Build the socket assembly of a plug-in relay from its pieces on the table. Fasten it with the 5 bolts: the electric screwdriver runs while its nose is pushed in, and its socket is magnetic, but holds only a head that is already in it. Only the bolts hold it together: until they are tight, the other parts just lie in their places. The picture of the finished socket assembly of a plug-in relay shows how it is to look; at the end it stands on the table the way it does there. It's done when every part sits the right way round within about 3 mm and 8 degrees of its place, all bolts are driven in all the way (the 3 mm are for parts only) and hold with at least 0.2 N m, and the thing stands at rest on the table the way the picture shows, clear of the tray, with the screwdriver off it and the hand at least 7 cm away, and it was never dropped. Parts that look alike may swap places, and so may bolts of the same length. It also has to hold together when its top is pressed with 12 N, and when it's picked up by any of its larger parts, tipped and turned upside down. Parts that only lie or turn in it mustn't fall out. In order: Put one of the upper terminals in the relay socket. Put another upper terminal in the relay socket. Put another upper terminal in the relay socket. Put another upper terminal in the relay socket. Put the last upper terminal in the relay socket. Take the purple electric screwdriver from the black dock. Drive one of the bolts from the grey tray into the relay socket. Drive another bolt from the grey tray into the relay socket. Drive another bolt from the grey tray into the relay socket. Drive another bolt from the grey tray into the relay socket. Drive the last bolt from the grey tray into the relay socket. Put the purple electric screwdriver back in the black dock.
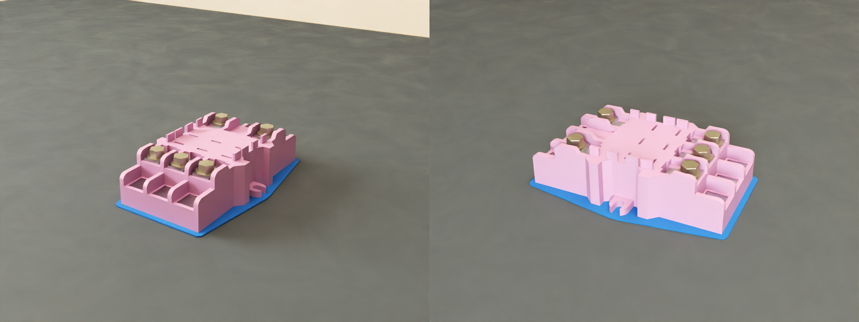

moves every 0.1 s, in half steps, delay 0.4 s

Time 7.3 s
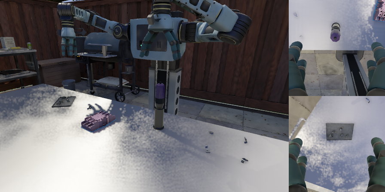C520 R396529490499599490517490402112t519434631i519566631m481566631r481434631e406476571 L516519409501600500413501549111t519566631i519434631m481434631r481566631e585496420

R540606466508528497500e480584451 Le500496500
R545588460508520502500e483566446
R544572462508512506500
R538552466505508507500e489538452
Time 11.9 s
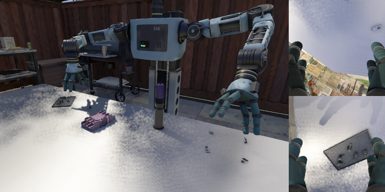C520 R403571482500600499469499405112t519434631i519566631m481566631r481434631e399510559 L570562362463575445588547506111t519566631i519434631m481434631r481566631e624484450

L541496555536504483500e492494494
L528494541528502490500
L516494526517502493500
hold
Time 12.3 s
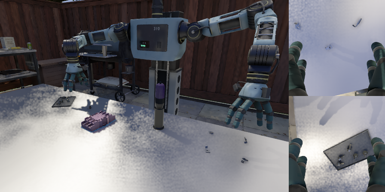C520 R403571482500600499469500405112t519434631i519566631m481566631r481434631e399510559 L591570377491598480597513519111t519566631i519434631m481434631r481566631e623481449

L504498506
hold
hold
hold
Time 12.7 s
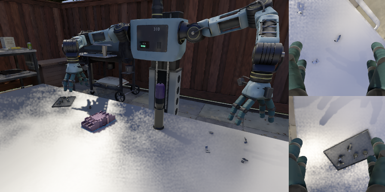C520 R404571482500600499469500405112t519434631i519566631m481566631r481434631e399510559 L597570385498600498598502519111t519566631i519434631m481434631r481566631e622480449

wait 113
B501498500
B504489500
B508475500
B512463500
B514459500
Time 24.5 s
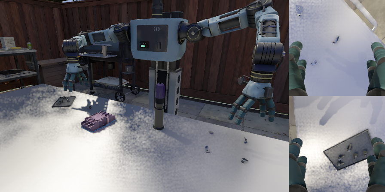C520 R403571482500600499469500405112t519434631i519566631m481566631r481434631e399510559 L597570385499600499598501518111t519566631i519434631m481434631r481566631e622480449

B512466500
B507480500
hold
hold
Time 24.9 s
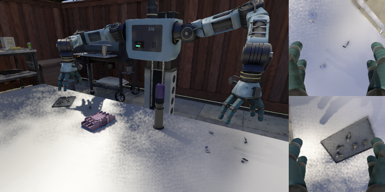C520 R392571484500600499469499405112t519434631i519566631m481566631r481434631e390510560 L586570388499600499598501518111t519566631i519434631m481434631r481566631e613480451

hold
hold
hold
hold
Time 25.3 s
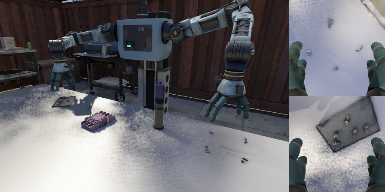C520 R384572486501600499469500405112t519434631i519566631m481566631r481434631e379510562 L578569389499600499598501519111t519566631i519434631m481434631r481566631e603480452

hold
hold
hold
hold
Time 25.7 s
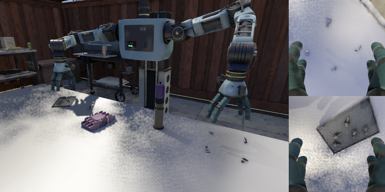C520 R385572486501600499469500405112t519434631i519566631m481566631r481434631e380510562 L578570389499600499598501519111t519566631i519434631m481434631r481566631e604480452

hold
hold
hold
hold
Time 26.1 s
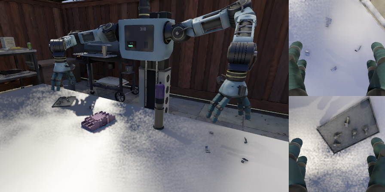C520 R385571486500600499469500405112t519434631i519566631m481566631r481434631e380510562 L579570389499600499598501518111t519566631i519434631m481434631r481566631e603480452

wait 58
R501498503 L501496503
Re500516500 Le498508504
Re498526499
R499498502e498536499
Re498536499 Le497522510
Re499538497 Le497524510
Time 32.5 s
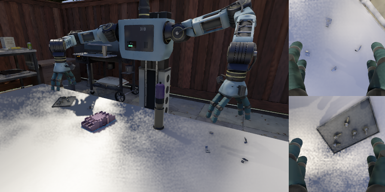C520 R385571486500600499469500405112t519434631i519566631m481566631r481434631e380510562 L579570389499600499598501519111t519566631i519434631m481434631r481566631e603480452

Re499538497 Le497526510
R501500503e497538496 Le497528510
R502500501e498534495 L499500502
hold
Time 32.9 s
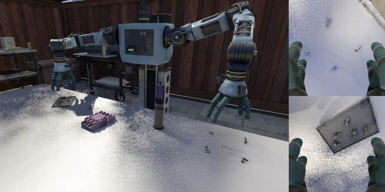C520 R385571486500600499469499405112t519434631i519566631m481566631r481434631e380515562 L579569389499600499598501518111t519566631i519434631m481434631r481566631e603482454

R500502500e500520496
R499502502
hold
hold
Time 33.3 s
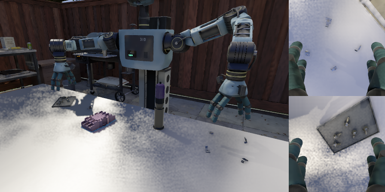C520 R385571486500600499469499405112t519434631i519566631m481566631r481434631e379522562 L579569389499600499598501519111t519566631i519434631m481434631r481566631e603487456

hold
hold
hold
hold
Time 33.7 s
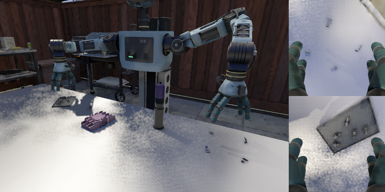C520 R385571486500600499469499405112t519434631i519566631m481566631r481434631e379524562 L578569389499600499598501519111t519566631i519434631m481434631r481566631e603488456

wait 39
L497500501500498500500
L483502498499494502500e504516493
L462506491497486505500e507534486
L437508483495474509500e511556479
L418508476493462514500e513578475
L408500469490446520500e513600475
L411490463487428525500e512620481
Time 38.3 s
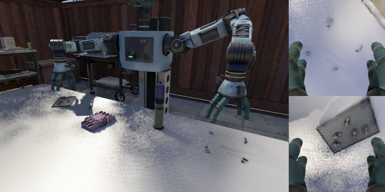C520 R385571486500600499469500405112t519434631i519566631m481566631r481434631e379524562 L577570388499600499598502521111t519566631i519434631m481434631r481566631e603488456

R501498503 L427478458486408531500e508634488
Re500500500 L456470455487388538500e502646501
L493466453491370545500e495652513
L541472460497354550500e489650530
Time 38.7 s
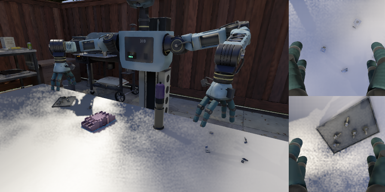C520 R385571486500600499469500405112t519434631i519566631m481566631r481434631e379524562 L563571384491599494589511544111t519566631i519434631m481434631r481566631e605500452

L585488474505344552500e482646545
L616508492511342553500e476634555
L636524511516346548500e472616560
L638540528519358541500
